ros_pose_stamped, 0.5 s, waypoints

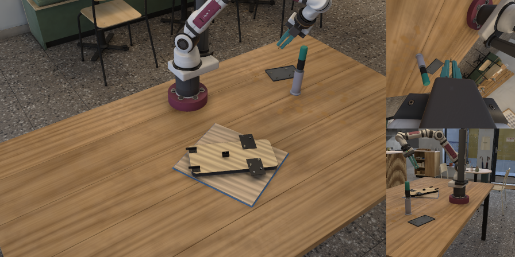R 249 258 303, -52 -4 -85, -75 -46 48, 6. Camera 1183 -754 1045, -63 42 -65, 55 83 0
pose: {position: {x: 0.2486, y: 0.2583, z: 0.3026}, orientation: {x: 0.824, y: -0.497, z: -0.223, w: 0.157}}
gripper: {position: 0.0060}

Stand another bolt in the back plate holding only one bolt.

pose: {position: {x: 0.2945, y: 0.1416, z: 0.3071}, orientation: {x: 0.759, y: -0.483, z: -0.437, w: -0.010}}
gripper: {position: 0.0000}
